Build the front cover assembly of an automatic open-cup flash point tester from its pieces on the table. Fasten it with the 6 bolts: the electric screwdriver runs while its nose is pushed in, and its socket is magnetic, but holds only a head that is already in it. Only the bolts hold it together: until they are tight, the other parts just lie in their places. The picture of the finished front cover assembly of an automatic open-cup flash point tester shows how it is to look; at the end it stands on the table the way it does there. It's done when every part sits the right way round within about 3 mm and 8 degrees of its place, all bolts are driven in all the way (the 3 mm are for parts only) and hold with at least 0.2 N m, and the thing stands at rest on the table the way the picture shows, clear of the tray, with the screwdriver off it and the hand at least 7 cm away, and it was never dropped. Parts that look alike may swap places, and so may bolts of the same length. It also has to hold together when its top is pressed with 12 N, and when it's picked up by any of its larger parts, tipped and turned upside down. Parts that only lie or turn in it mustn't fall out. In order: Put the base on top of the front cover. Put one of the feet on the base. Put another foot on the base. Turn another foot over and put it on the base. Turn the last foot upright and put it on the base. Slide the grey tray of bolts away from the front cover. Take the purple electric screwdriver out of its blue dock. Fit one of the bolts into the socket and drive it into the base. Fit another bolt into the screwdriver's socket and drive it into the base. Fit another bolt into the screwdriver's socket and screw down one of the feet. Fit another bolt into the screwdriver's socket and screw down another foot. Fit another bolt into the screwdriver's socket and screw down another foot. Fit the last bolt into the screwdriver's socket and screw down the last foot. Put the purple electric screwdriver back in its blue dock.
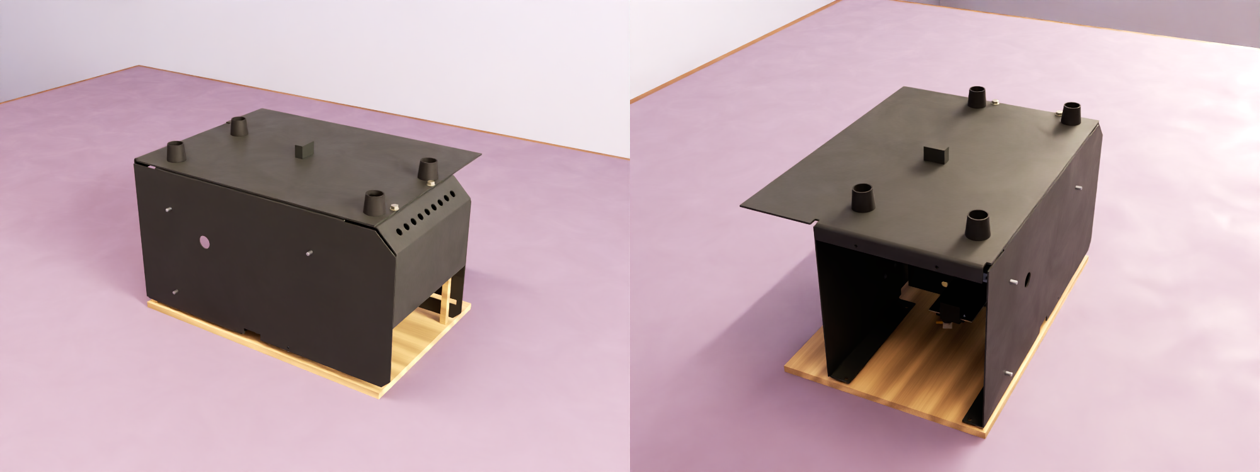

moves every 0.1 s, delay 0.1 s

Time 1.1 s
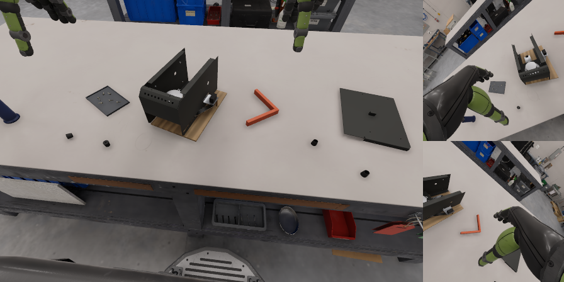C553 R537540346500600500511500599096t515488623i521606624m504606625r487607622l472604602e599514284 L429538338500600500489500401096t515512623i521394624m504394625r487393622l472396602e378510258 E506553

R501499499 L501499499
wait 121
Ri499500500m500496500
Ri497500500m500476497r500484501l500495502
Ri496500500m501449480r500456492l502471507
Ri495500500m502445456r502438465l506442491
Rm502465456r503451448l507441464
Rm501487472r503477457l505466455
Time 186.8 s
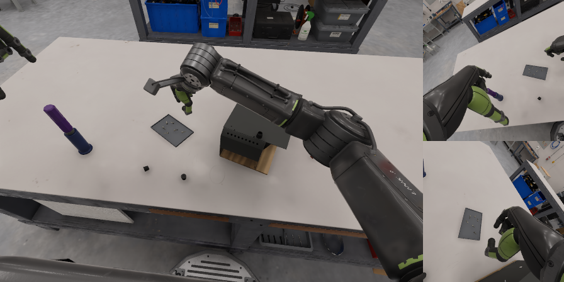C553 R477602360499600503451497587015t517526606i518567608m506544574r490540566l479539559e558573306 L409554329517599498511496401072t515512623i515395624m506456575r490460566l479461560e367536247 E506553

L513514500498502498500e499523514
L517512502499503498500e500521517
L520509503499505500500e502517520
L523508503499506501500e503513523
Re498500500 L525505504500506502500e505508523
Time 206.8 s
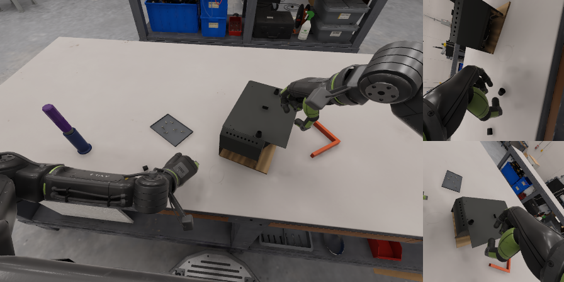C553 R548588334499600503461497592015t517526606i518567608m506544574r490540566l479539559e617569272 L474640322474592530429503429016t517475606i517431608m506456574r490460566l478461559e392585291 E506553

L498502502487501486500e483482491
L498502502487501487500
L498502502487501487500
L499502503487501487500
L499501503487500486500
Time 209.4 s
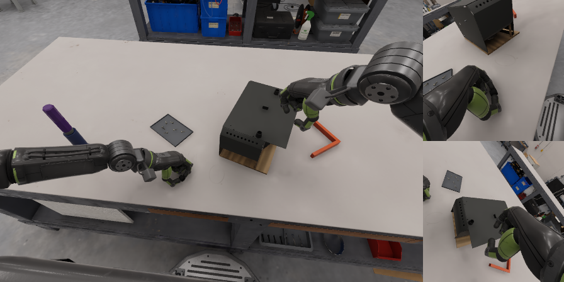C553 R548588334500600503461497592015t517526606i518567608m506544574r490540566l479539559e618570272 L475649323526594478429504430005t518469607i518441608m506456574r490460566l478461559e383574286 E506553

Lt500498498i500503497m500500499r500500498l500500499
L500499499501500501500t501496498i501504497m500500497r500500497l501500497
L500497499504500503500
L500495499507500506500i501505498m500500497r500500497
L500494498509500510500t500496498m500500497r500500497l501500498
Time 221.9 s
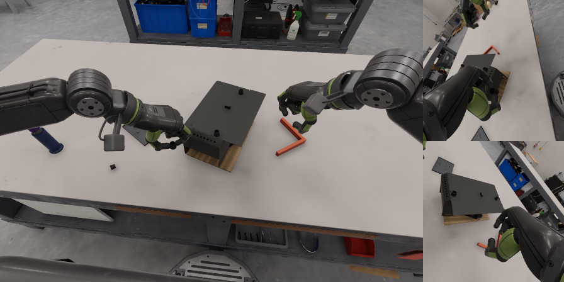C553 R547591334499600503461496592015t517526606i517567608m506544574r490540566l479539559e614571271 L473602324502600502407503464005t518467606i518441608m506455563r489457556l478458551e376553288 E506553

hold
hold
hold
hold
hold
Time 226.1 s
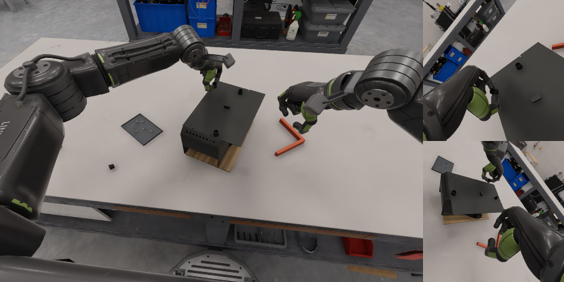C553 R548590333499600503461497592015t517526606i518567608m506544574r490540566l479539559e618570270 L502607393501600503459503409005t518468607i518441608m506455563r489457556l478458551e434556320 E506553

L504503513501495500500
hold
hold
hold
hold
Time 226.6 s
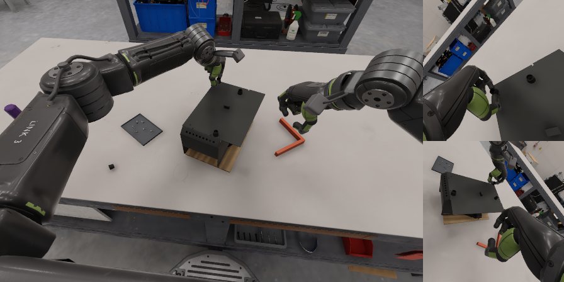C553 R548590333499600503461497592015t517526606i518567608m506544574r490540566l479539559e618570270 L504608398501600503465503406005t518468607i518441608m506455563r489457556l478458551e439557320 E506553

hold
hold
hold
Lt500496498
hold
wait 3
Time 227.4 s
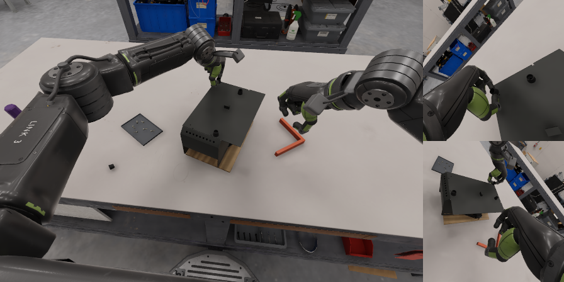C553 R548590333499600503461497592015t517526606i518567608m506544574r490540566l479539559e618570270 L504608398501600503465504406005t518468607i518441608m506455563r489457556l478458551e439557320 E506553

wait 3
L499500499
L498504499
L498508498
L498508498
L498506498
L498504499
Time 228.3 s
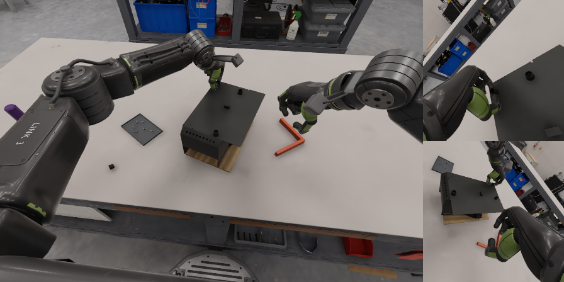C553 R548590333499600503461497592015t517526606i518567608m506544574r490540566l479539559e618570270 L504612398501600503465504406005t518468607i518441608m506455563r489457556l478458551e439559320 E506553

L498503499
hold
hold
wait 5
L500499499
hold
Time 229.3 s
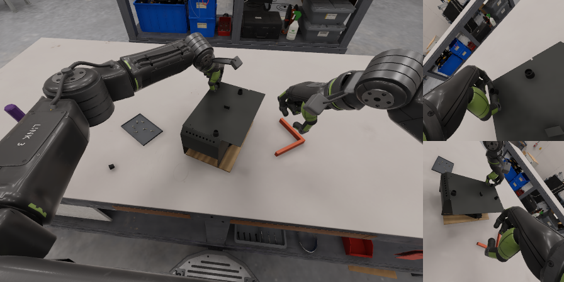C553 R548590333499600503461497592015t517526606i518567608m506544574r490540566l479539559e618570270 L503613398501600503465504406005t518468607i518441608m506455563r489457556l478458551e438560320 E506553

L500499499
L500499499t500497498
Lt500498499i501503499
Lt500501500i500499500
L499499499t500503500i500498500
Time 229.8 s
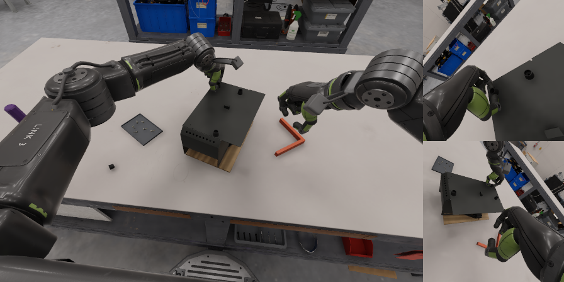C553 R548590333499600503461497592015t517526606i518567608m506544574r490540566l479539559e618570270 L504613398501600503465504406005t518468607i519441608m506455563r489457556l478458551e439560320 E506553

Lt500505500i499495500
Lt500506500i499492500m500501503r500502502l500501502
Lt499504500m500502507r500501504l500501503
Lm500502508r500502507l501503504
Lt499500500m500501507l501501505
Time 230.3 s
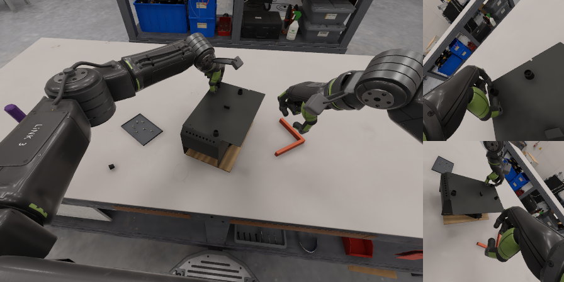C553 R548590333499600503461497592015t517526606i518567608m506544574r490540566l479539559e618570270 L504613398501600503465504406015t518474607i518432608m506457569r490458560l478460554e439560320 E506553

L499496499m500500505r500500504
L499491499r500500502l500500503
L497486498r500500502e497490501
L494483496l500500502
L493483496r500500502
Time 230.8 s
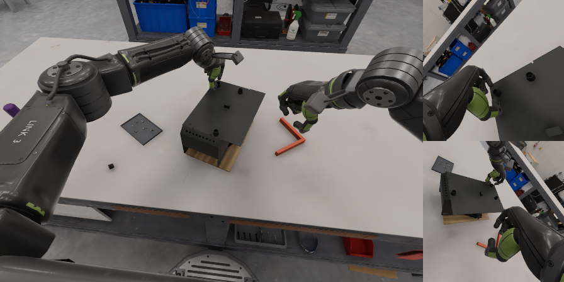C553 R548589333499600503461497592015t517526606i518567608m506544574r490540566l479539559e617570271 L503607397501600503465504406015t517474607i518432608m506457574r490459565l478461558e437555320 E506553

L494484496m500500501r500501501
L496491497
hold
hold
hold
hold
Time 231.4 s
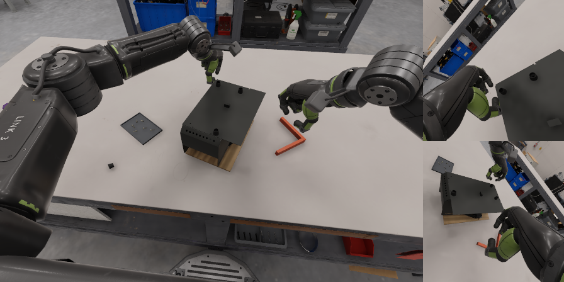C553 R548589333499600503461497592015t517526606i517567608m506544574r490540566l479539559e617570271 L501603397501600503465504406015t517474607i518432608m506457574r490460566l478460559e435553320 E506553

hold
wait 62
B500503500
B500514500
B500529500
B499542500
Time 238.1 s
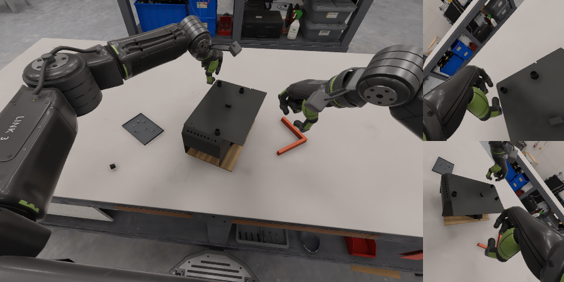C553 R547589334498600503461496592015t517526606i517567608m506544574r490540566l479539559e616570271 L501603397500600503465503406015t517474607i518432608m506457574r490460566l478460559e434553320 E506553

B499549500
B499550500
L501498498 B500543500
B500531500
B500515499
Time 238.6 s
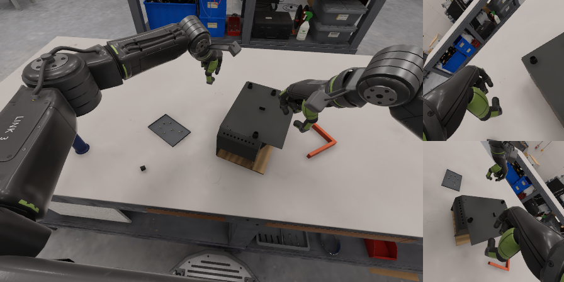C553 R548589333500600503461497592015t517526606i517567608m506544574r490540566l479539559e622570271 L502603397502600503465504406015t517474607i518432608m506457574r490460566l478460559e439553320 E506553

hold
hold
hold
hold
hold
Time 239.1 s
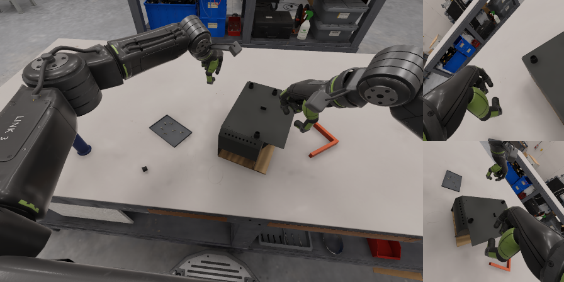C553 R547589333499600503461496592015t517526606i517567608m506544574r490540566l479539559e616570271 L501603397501600503465504406015t517474607i518432608m506457574r490460566l478460559e434553320 E506553

hold
hold
hold
hold
hold
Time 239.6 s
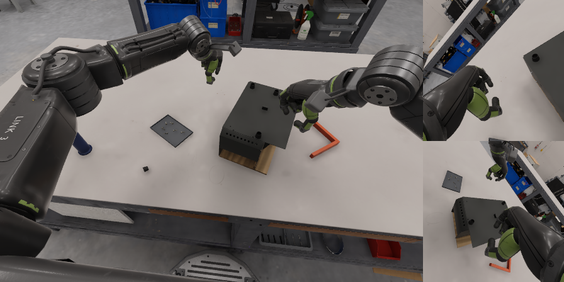C553 R548589333499600503461497592015t517526606i518567608m506544574r490540566l479539559e617570271 L501603397501600503465504406015t517474607i518432608m506457574r490460566l478460559e435553320 E506553

hold
hold
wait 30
Lt500501500
L493499495500498502500
L484498488500496504500
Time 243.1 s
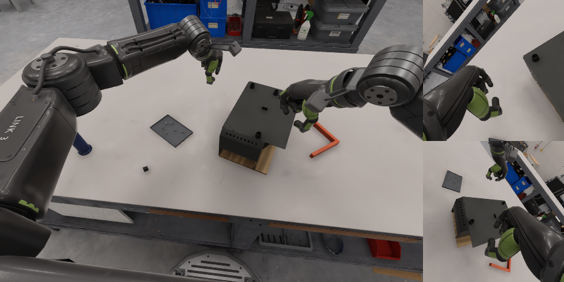C553 R548589333499600503461497592015t517526606i517567608m506544574r490540566l479539559e617570271 L501603396501600503465503406015t517474607i518432608m506457574r490460566l478460559e434553320 E506553

L472497482499493507500
L462497478498491510500
L457497475498490511500
L456496474499489512500e475488493
L456496474498489512500
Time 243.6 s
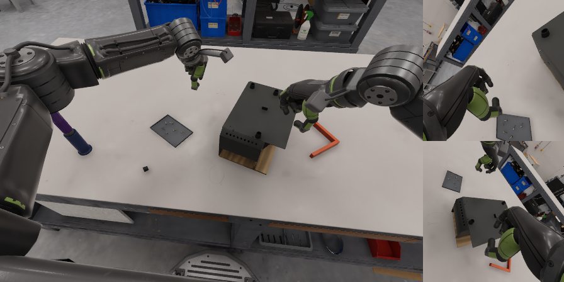C553 R548589333499600503461497592015t517526606i518567608m506544574r490540566l479539559e618570271 L485602387486599501478498402016t517475607i518432608m506457574r490460566l478460559e423549318 E506553

L456495474498489512500
L455497473498488512500
L456496474498488512500e483490491
L457497474498489513500
L459498472497488513500
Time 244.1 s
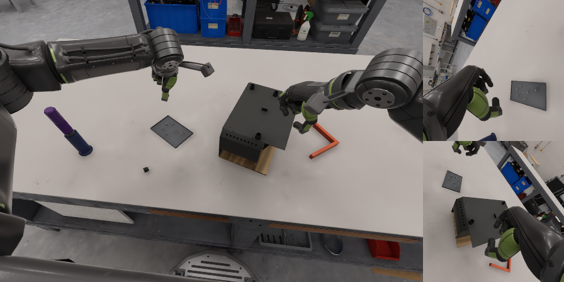C553 R548589334499600503461497592015t517526606i517567608m506544574r490540566l479539559e618570271 L461601373466594494501494400016t517475607i518432608m506457574r490460566l478460559e410544313 E506553

L463500473497488513500
L468508473497488514500
L474515472498487514500
L480522470498488513500e506506504
L489530470498489512500e515502509
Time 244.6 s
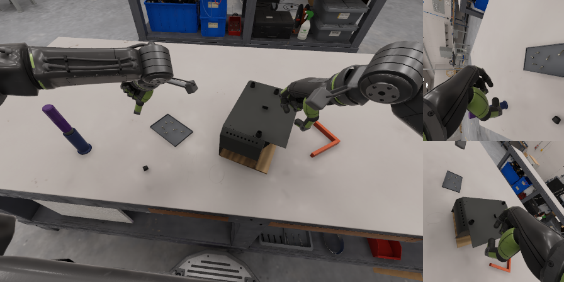C553 R548588334499600503461497592015t517526606i518567608m506544574r490540566l479539559e618569271 L441603358447582481525493403016t517475607i518432608m506457574r490460566l478460559e405543310 E506553

L497536471498490511500e525503513
L506540473499491510500
L512543474498491509500e536522515
L516542476499492508500e541522514
L516542478499493508500
